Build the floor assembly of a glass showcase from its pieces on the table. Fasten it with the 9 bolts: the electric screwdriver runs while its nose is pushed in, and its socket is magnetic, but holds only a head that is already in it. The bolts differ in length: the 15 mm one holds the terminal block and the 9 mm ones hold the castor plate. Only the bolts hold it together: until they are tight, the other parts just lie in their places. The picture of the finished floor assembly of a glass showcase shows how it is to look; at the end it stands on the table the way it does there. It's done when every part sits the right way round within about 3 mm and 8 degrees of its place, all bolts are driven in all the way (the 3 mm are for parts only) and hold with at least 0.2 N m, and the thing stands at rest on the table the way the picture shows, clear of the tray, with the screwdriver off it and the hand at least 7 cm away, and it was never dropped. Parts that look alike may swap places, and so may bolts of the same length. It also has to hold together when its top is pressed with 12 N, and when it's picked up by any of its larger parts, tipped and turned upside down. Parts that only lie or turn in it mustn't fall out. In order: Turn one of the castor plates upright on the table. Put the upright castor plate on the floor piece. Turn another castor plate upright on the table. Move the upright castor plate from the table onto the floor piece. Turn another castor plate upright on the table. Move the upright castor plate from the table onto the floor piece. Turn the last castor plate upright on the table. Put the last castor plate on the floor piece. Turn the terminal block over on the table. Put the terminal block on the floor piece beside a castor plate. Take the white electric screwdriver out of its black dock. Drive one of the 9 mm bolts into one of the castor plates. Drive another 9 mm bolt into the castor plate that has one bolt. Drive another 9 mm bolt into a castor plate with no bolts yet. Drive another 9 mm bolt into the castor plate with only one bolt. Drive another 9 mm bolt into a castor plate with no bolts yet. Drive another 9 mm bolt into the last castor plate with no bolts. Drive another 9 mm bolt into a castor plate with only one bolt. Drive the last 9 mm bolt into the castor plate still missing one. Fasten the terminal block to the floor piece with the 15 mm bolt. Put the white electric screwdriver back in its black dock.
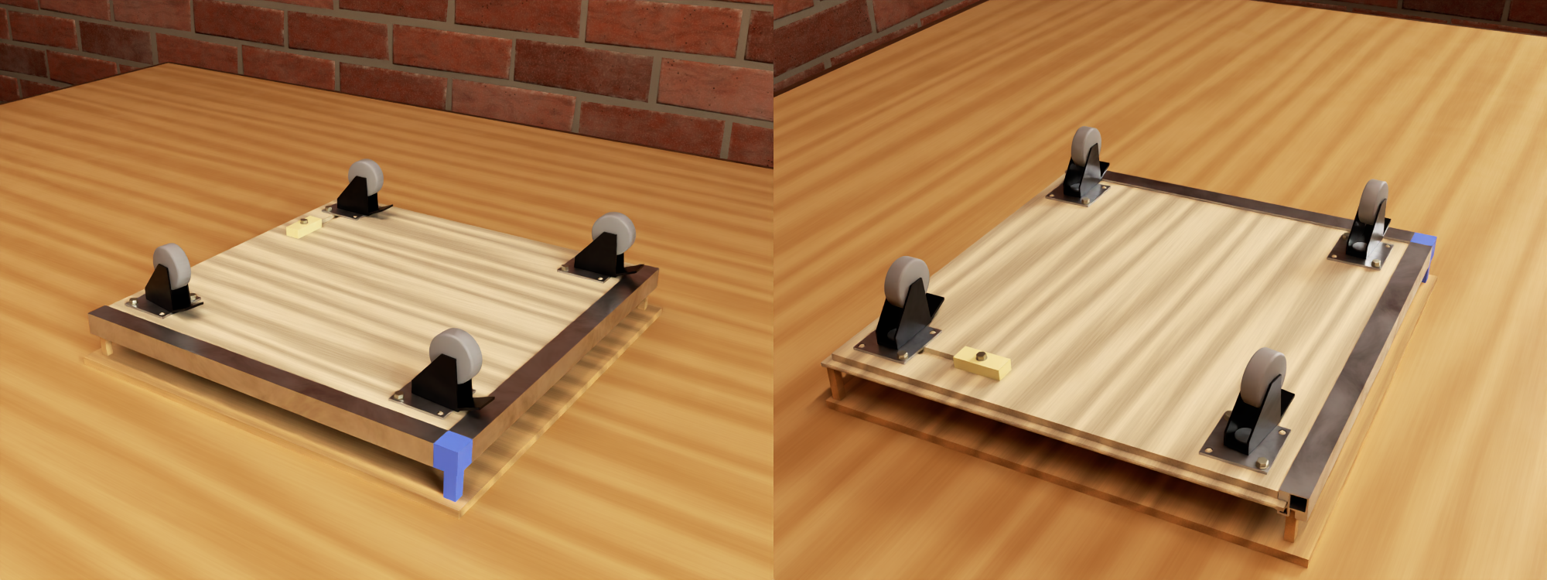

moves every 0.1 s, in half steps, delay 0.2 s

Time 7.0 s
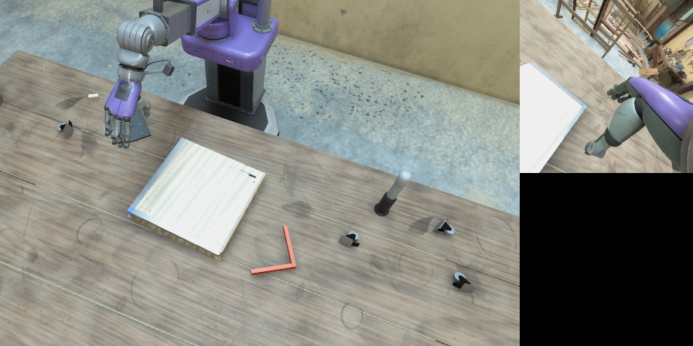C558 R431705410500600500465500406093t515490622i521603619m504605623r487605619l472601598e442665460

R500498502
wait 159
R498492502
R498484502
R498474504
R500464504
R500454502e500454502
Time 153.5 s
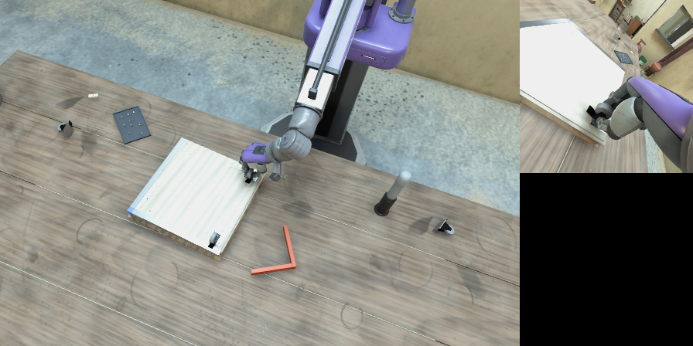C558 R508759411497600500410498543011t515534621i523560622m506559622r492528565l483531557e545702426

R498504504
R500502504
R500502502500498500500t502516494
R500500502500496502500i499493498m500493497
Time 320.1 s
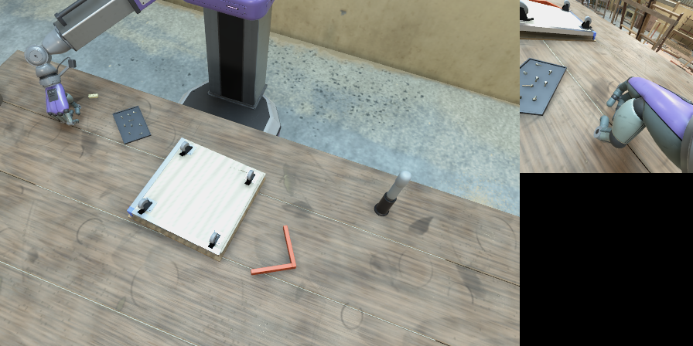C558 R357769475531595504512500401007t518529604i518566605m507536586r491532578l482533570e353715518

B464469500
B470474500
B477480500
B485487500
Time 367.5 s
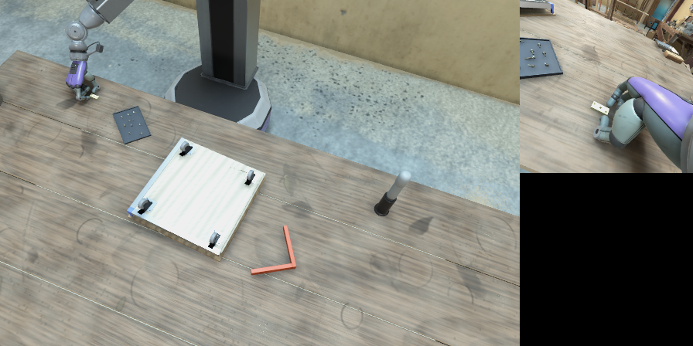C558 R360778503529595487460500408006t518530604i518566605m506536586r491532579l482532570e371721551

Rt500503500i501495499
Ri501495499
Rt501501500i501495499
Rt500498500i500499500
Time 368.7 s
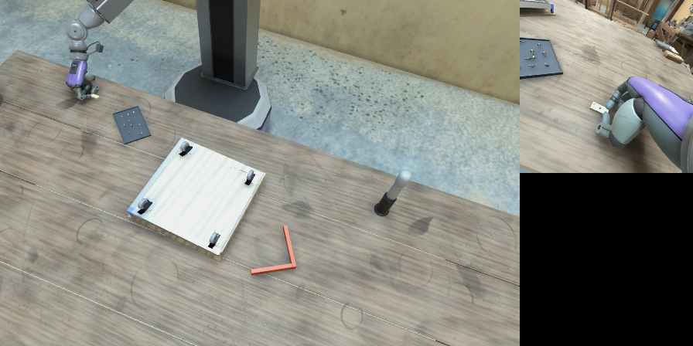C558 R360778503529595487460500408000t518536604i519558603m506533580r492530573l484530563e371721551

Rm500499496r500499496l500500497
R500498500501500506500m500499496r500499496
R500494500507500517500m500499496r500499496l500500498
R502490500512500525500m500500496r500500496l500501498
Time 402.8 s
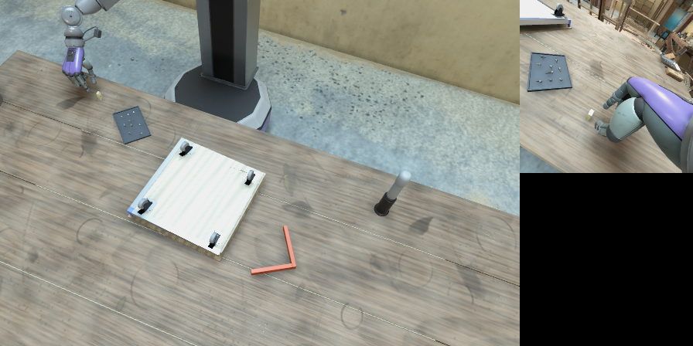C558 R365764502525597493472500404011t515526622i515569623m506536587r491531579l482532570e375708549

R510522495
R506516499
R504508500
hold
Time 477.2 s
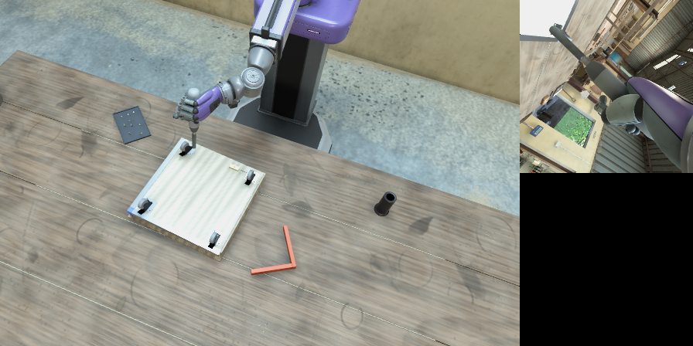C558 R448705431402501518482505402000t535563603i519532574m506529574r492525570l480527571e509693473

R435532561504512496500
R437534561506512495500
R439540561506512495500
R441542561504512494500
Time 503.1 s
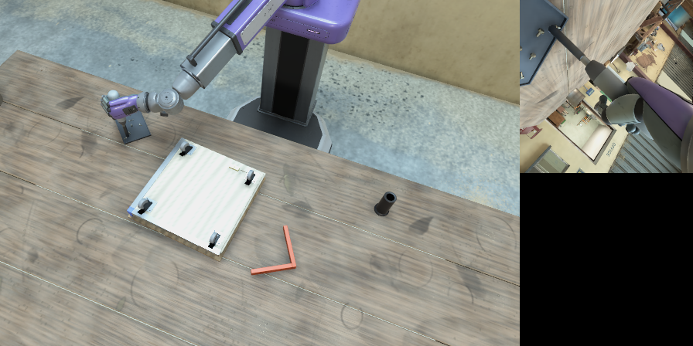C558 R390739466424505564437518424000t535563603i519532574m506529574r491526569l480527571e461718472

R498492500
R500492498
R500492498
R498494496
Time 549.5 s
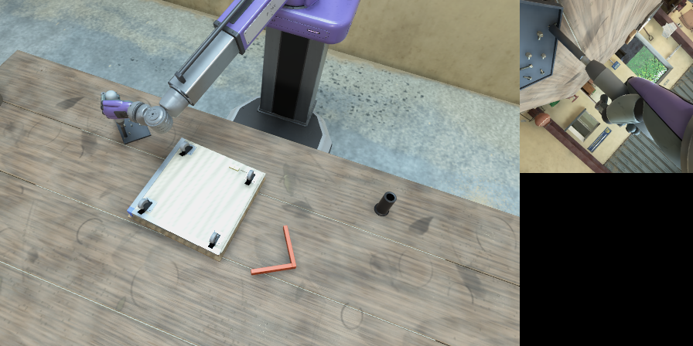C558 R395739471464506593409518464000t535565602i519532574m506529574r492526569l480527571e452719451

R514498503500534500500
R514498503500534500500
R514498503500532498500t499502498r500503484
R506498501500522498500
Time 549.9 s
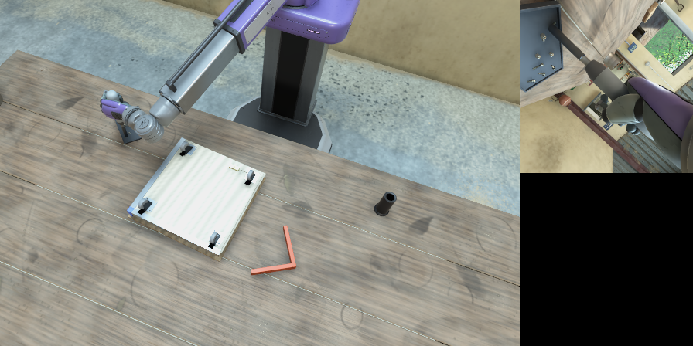C558 R399739472488506599402517487000t535565602i519532574m506529574r491526569l480527571e446720444

R496498498
R494498498
hold
R500496500
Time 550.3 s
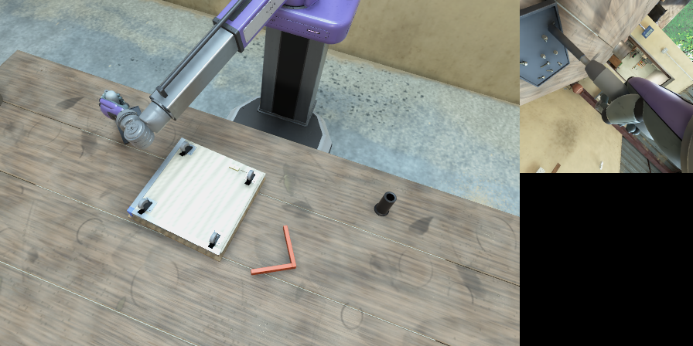C558 R400739471501505600402518500000t535565601i519532574m506529574r492526569l480527571e442720440

R502494500
R502490502
R502486504t500502499
R507490509500496502500t500502500
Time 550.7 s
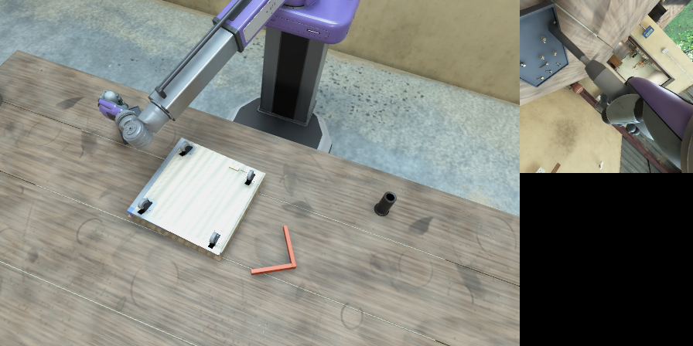C558 R400739471501505600402518500000t535565601i519532574m506529574r492526569l480527571e442719440

R515498511500492502500
R513500509
R506498504498496500500
Rt499503498r499503484
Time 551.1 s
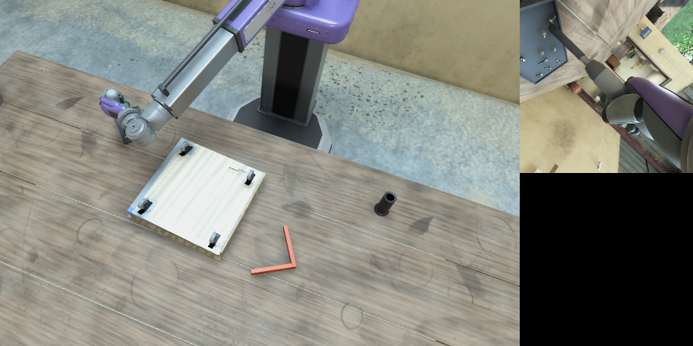C558 R402738472497505600402518496000t536565602i519532574m506529574r492526569l480527571e445719443

hold
hold
hold
Rl503499477
hold
hold
Rt498503498
Rl502499477
hold
hold
hold
Rr499503483
hold
hold
hold
hold
hold
hold
hold
hold
hold
hold
Rt499502499
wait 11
R498496500498496500500
R494496496498490500500
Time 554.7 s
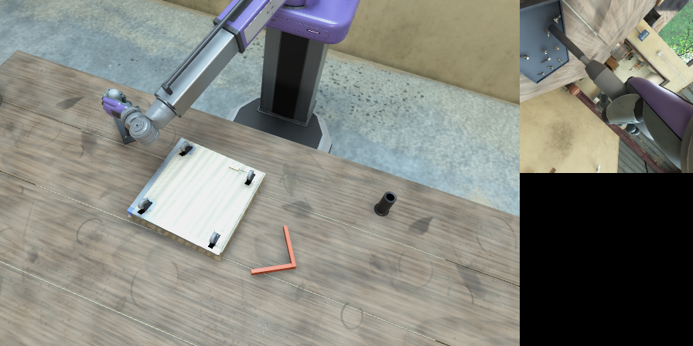C558 R402738473496505600402518495000t535565602i519532574m506529574r492526569l480527571e446719443

R489494493498480500500
R483490491498472500500
R481488486498468500500
R481488484500466500500
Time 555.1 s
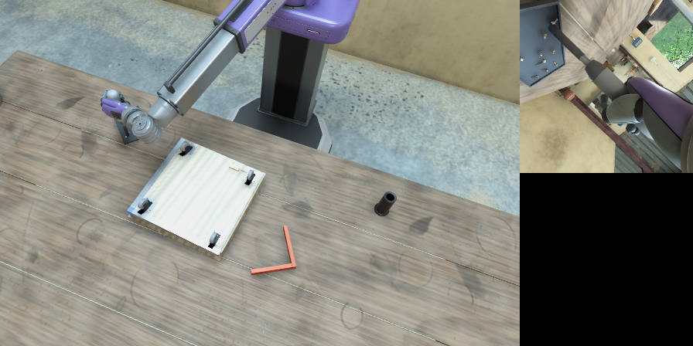C558 R399737471483505598403518483000t535565602i519532574m506529574r492526569l480527571e448718445

R485490489500472500500
R489490493498480500500
R492492497498490500500
hold
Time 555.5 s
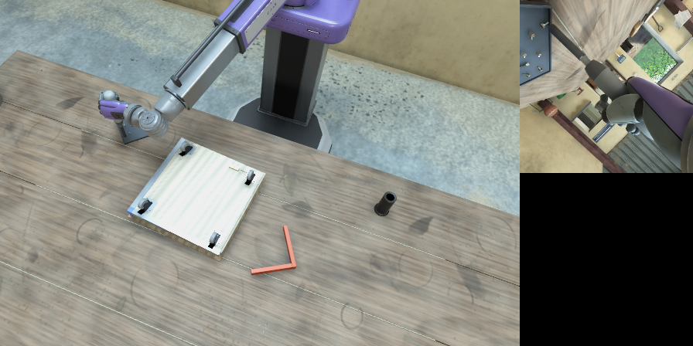C558 R394735468464505593408518464000t535565602i519532574m506529574r492526569l480527571e452716450

hold
hold
hold
hold
Rr500503483
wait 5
Rt500502499
hold
hold
hold
Rr499503484
Rt499503499
hold
hold
hold
Rt498503498
hold
hold
hold
Rt499502498
hold
Rr499503483
hold
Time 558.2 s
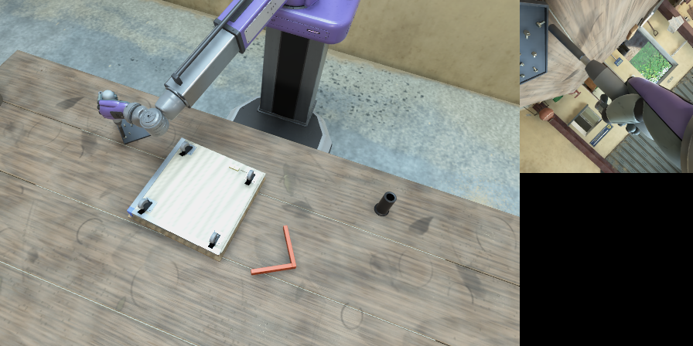C558 R394735467463504593409518463000t535566601i519532574m506529574r492526569l480527571e452716450

Rt499501500
Rt499500500
hold
Rt499500500
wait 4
R502500504
R501506510
R503510516498498500500
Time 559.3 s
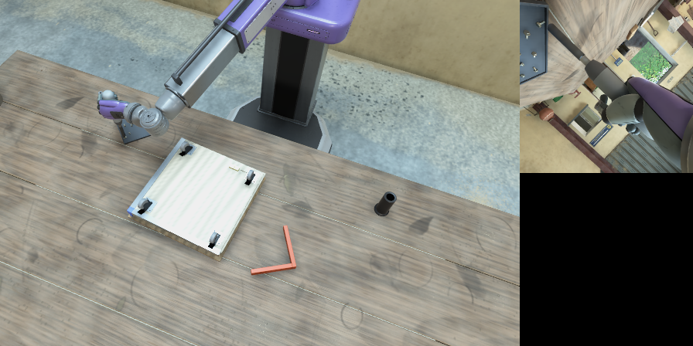C558 R394735467463504593409518463000t535564602i519532574m506529574r492526569l480527571e452716450

R503510512
R501508506
R500506502
R500504502
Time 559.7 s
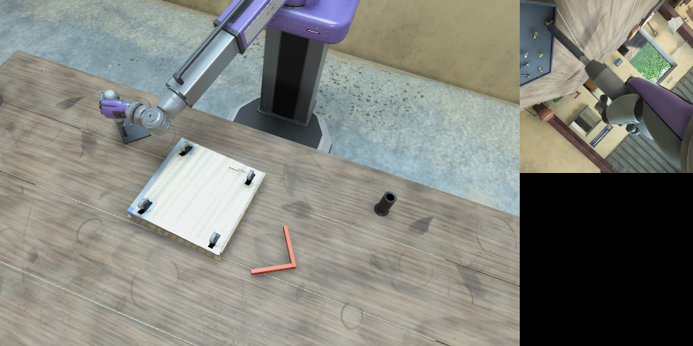C558 R394738469462505592409518462000t535564602i519532574m506529574r492526569l480527571e453719452

R500502500
R504502500498504498500
R510502503500516498500
R514502505500528500500
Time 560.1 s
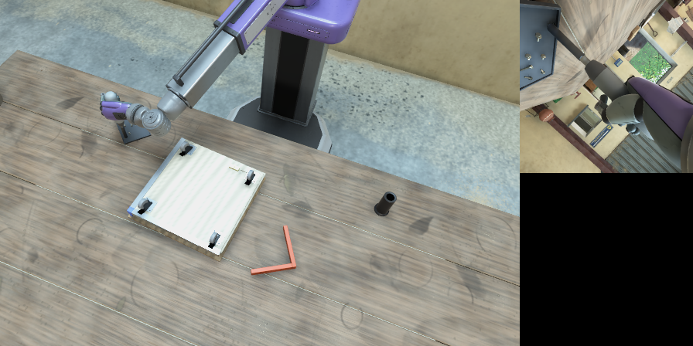C558 R394739469462505593409518462000t535564602i519532574m506529574r491526569l480527571e452719452

R516502505500532500500
R516502505500532500500
R516500505500532500500
R512500503502530498500
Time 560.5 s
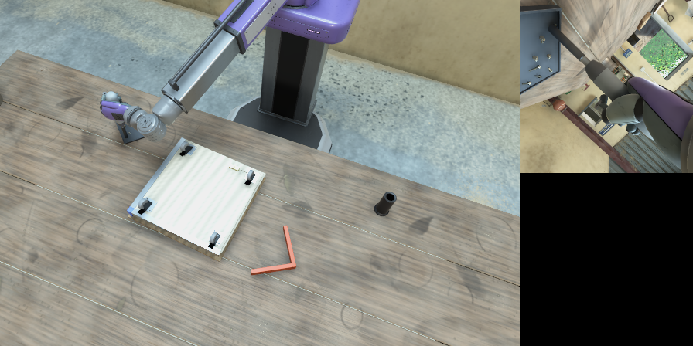C558 R398739471481506598404518480000t535564602i519532574m506529574r491526569l480527571e448720445

R502500500502518498500
R496500500r500503484
R498498500
hold
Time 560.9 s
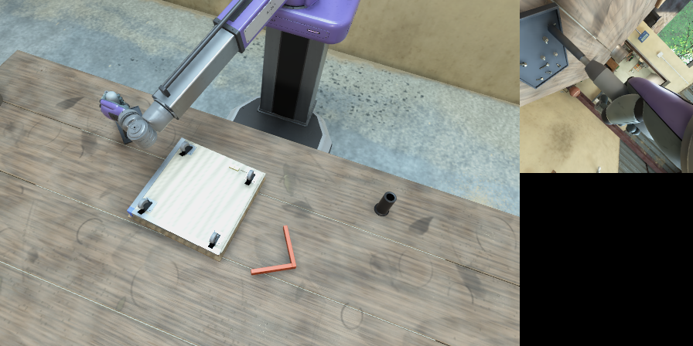C558 R400739471496506600402518495000t535564602i519532574m506529574r491526569l480527571e443720441

R500498502
R500496502
R500490502
R504488504
R511492509
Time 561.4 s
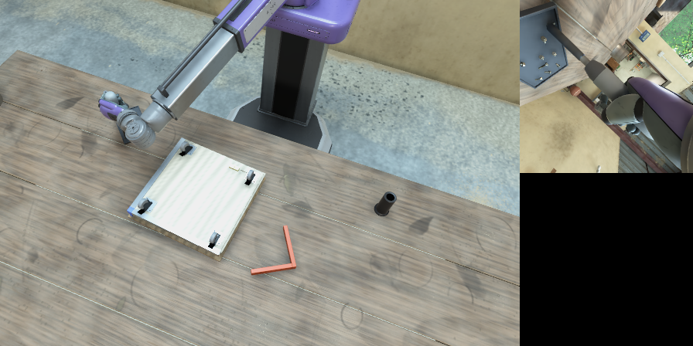C558 R399739471497505600402519496000t535564602i519532574m506529574r492526569l480527571e443719441

R517496509
hold
R504498502
hold
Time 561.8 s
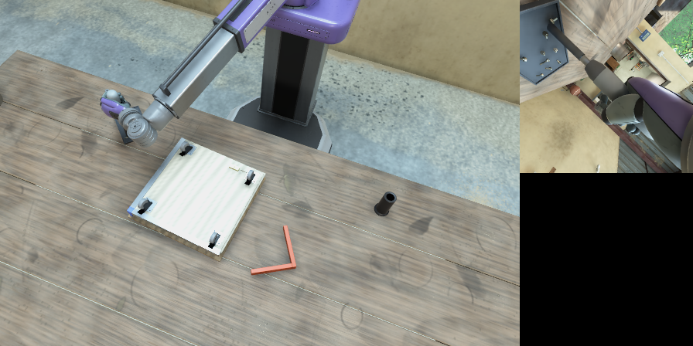C558 R402738472497505600402519496000t535564602i519532574m506529574r492526569l480527571e445719442

R502498502498498502500
hold
hold
hold
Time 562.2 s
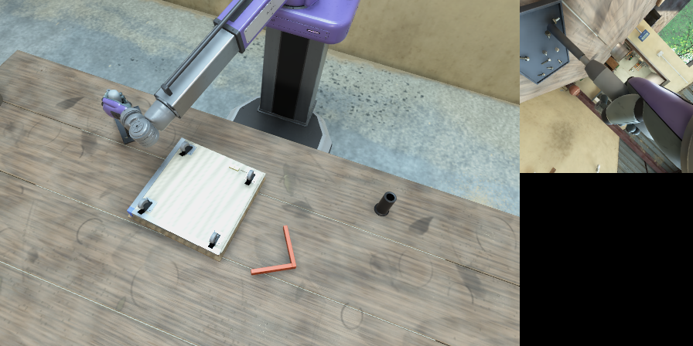C558 R402738472496505600402518495000t535564602i519532574m506529574r492526569l480527571e446719442

hold
hold
hold
Rr499503484
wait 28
R502500500500500500500
R502504496
R498502496500500502500
R494500498
R494498499
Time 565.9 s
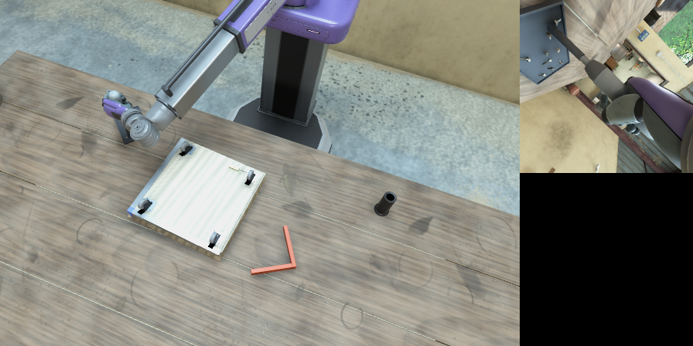C558 R402739471496504600402518495000t535564602i519532574m506529574r492526569l480527571e446720441

R496496500
R496496500
hold
R498496502
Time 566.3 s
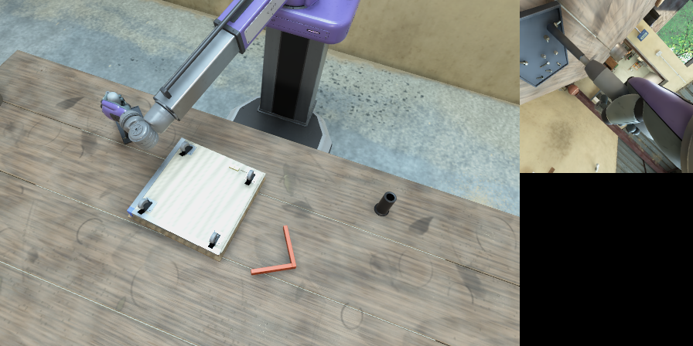C558 R401739471496504600402517495000t535564602i519532574m506529574r492526569l480527571e444721441

R498492500
R498490500
R498492500
R496494500
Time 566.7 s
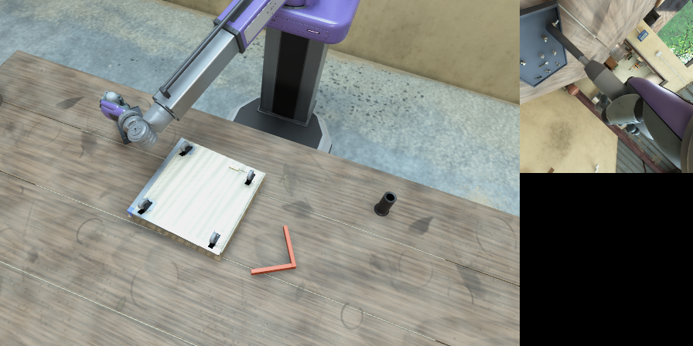C558 R400738470496503600402517495000t535564602i519532574m506529574r492526569l480527571e444720441

R496494502
R496494502
hold
R496496500
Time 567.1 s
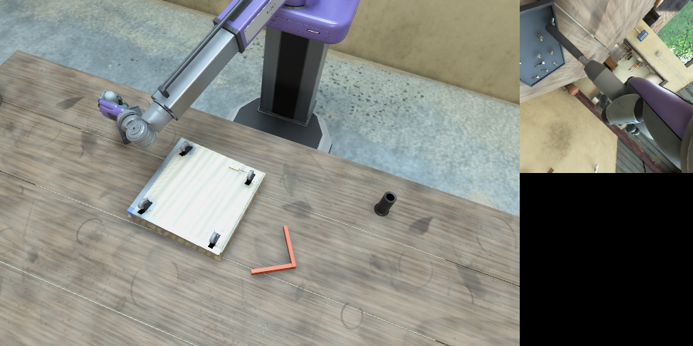C558 R399737470496504600402517495000t535564602i519532574m506529574r492526569l480527571e443719441

R496496500
R496498500
R498500500
hold
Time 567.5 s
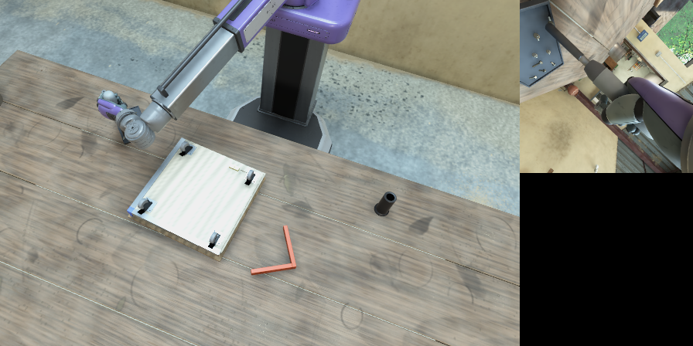C558 R398737470496504600402517495000t535564602i519532574m506529574r492526569l480527571e443719440

hold
hold
hold
hold
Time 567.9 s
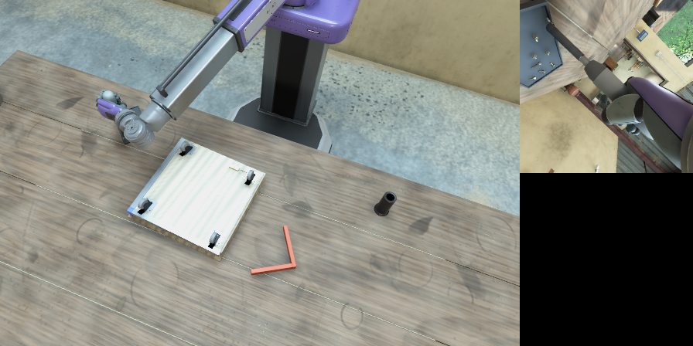C558 R398737470496504600402517495000t535564602i519532574m506529574r492526569l480527571e442719440

hold
hold
hold
hold
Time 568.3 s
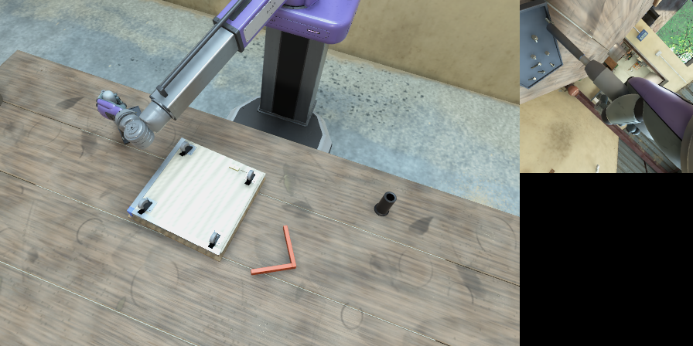C558 R398737470496505600402517495000t535564602i519532574m506529574r492526569l480527571e442719440

hold
hold
hold
Rr500503484
hold
hold
hold
hold
hold
hold
hold
hold
hold
Rr499503484
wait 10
Rr500503484
hold
hold
hold
hold
R502498502
hold
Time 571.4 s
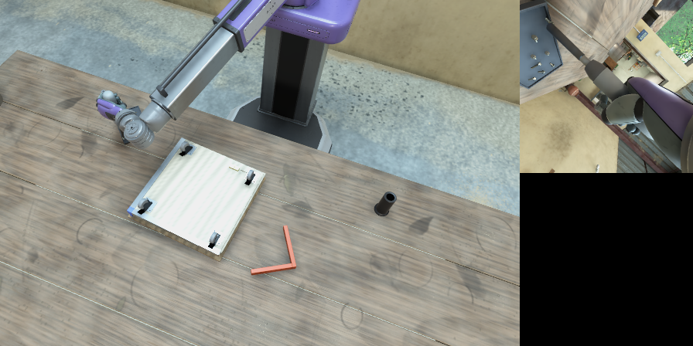C558 R398737470496505600402517495000t535564602i519532574m506529574r492526569l480527571e442719440

R502496502
R502494502r499503484
R502492502
R498490500
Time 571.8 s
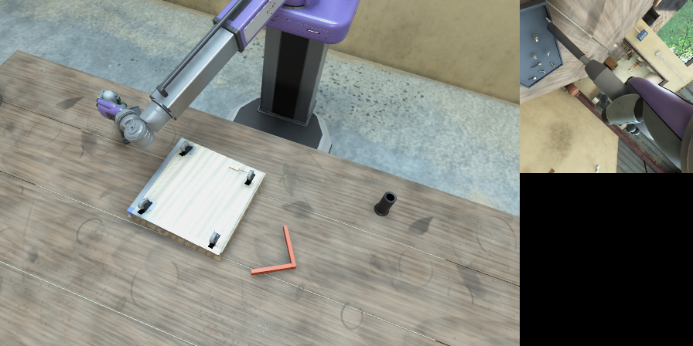C558 R398737470496504600402517495000t535564602i519532574m506529574r492526569l480527571e443719440

R494488499
R494492499
hold
hold
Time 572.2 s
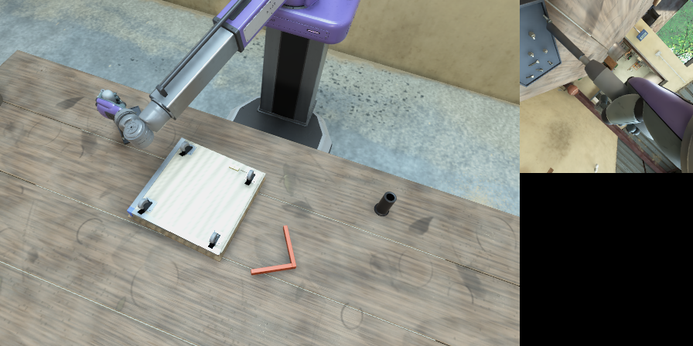C558 R398735470496504600402517495000t535564602i519532574m506529574r492526569l480527571e442718440

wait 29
Rr499503484
hold
hold
hold
hold
R500498500
R500502498
R500504498
hold
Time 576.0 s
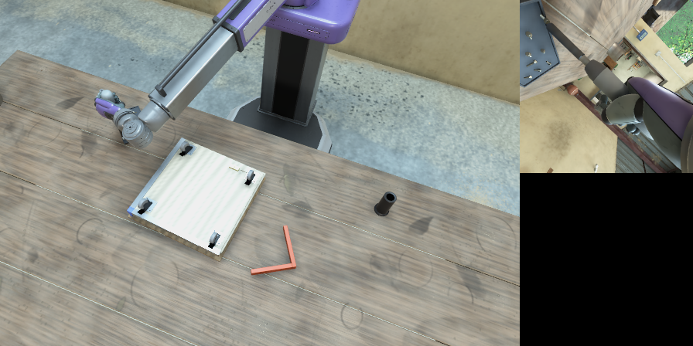C558 R397736469496504600402517495000t535564602i519532574m506529574r492526569l480527571e442718439

R502500502
R502500504
hold
hold
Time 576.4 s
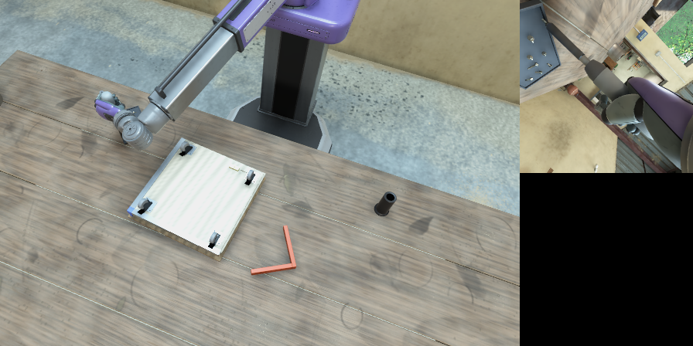C558 R397737469496504600402517495000t535564602i519532574m506529574r492526569l480527571e442719439

hold
hold
hold
hold
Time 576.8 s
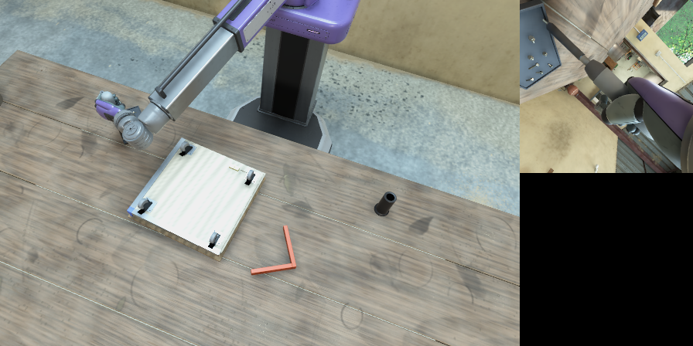C558 R397737469496504600402517495000t535564602i519532574m506529574r492526569l480527571e442719439

hold
hold
hold
hold
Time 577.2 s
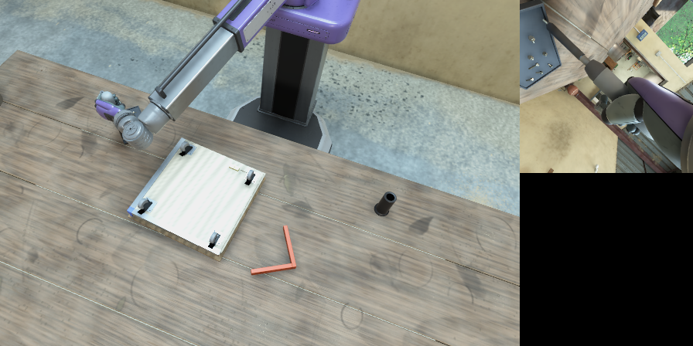C558 R397737469496504600402517495000t535564602i519532574m506529574r492526569l480527571e442719439

hold
hold
hold
hold
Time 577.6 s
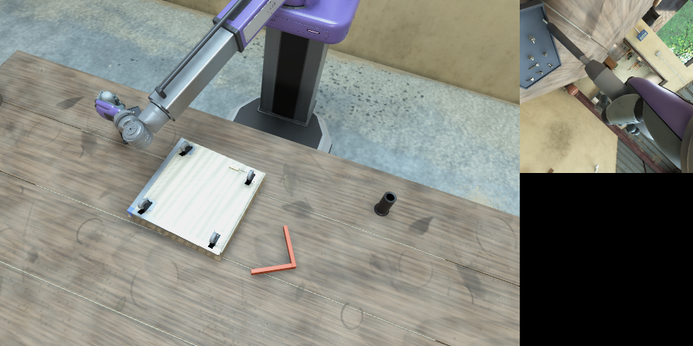C558 R397737469496504600402517495000t535564602i519532574m506529574r492526569l480527571e442719439

hold
hold
hold
hold
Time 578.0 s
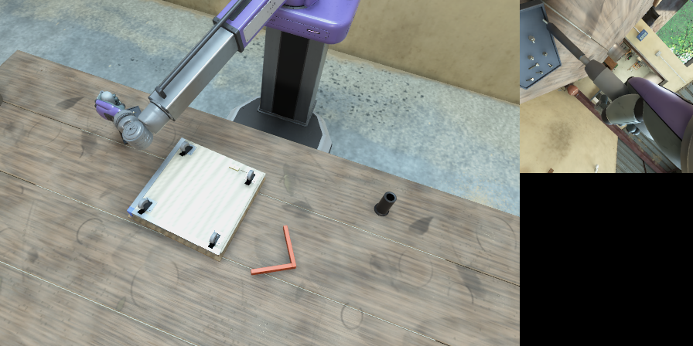C558 R397737469496504600402517495000t535564602i519532574m506529574r492526569l480527571e442719439

hold
hold
hold
hold
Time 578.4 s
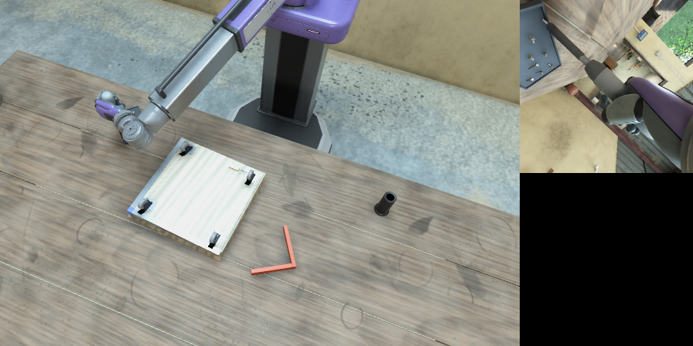C558 R397737469496504600402517495000t535564602i519532574m506529574r492526569l480527571e442719439

hold
hold
hold
hold
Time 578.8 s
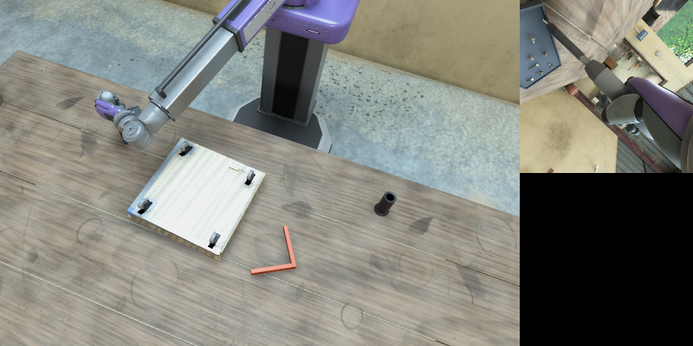C558 R397737469496504600402517495000t535564602i519532574m506529574r492526569l480527571e442719439

hold
hold
hold
hold
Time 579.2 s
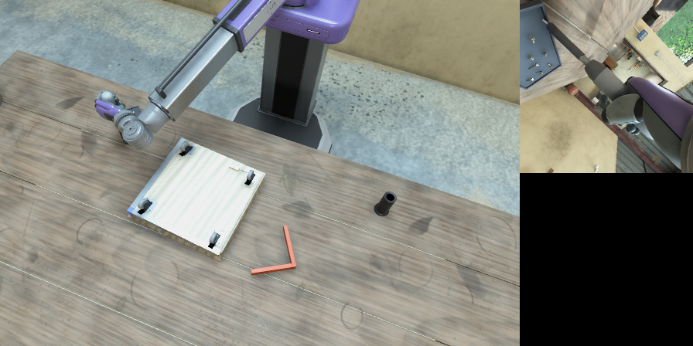C558 R397737469496504600402517495000t535564602i519532574m506529574r492526569l480527571e442719439

hold
hold
hold
hold
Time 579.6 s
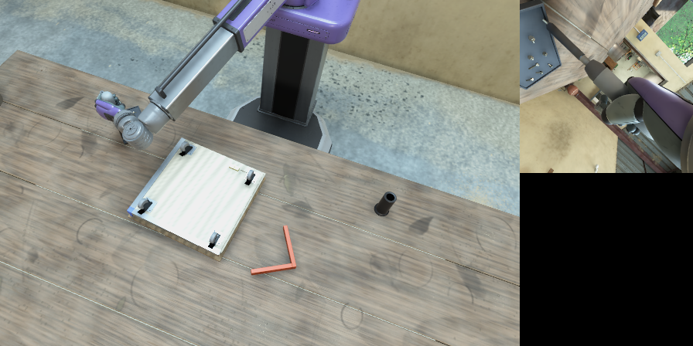C558 R397737469496504600402517495000t535564602i519532574m506529574r492526569l480527571e442719439

hold
hold
hold
R500498502498498500500
R496498500498492500500
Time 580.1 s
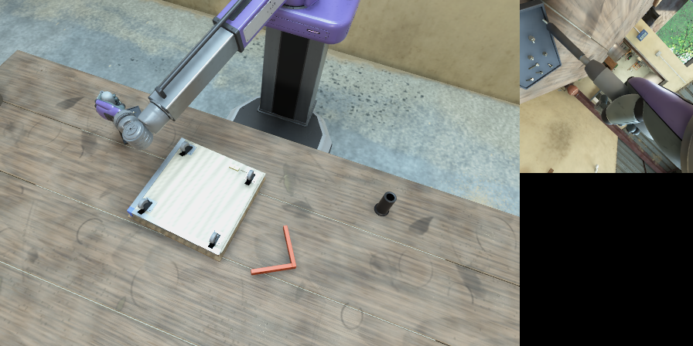C558 R397737469496504600402517495000t535564602i519532574m506529574r492526569l480527571e442719439

R494498499500486500500
R494498501500480500500
R492498501498478500500
R492498501498476500500
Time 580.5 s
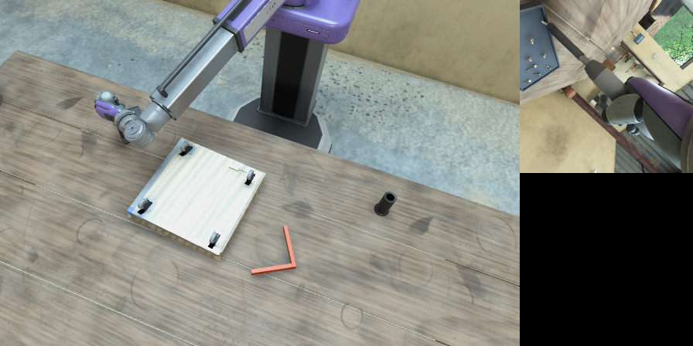C558 R396737469489504599402517488000t535564602i519532574m506529574r492526569l480527571e444719442

R492498501500476500500
R492498499500476500500
R492498499498476500500
R492498499498476500500
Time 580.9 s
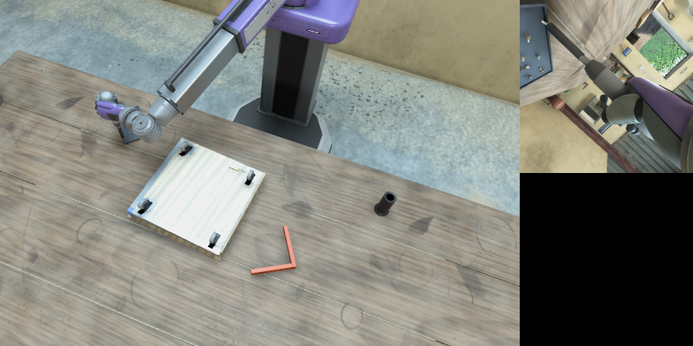C558 R393737468472504596406517472000t535564602i519532574m506529574r492526569l480527571e449719447

R492498499500478500500
R492498497500478500500
R494498499498484500500
R498498502498492500500
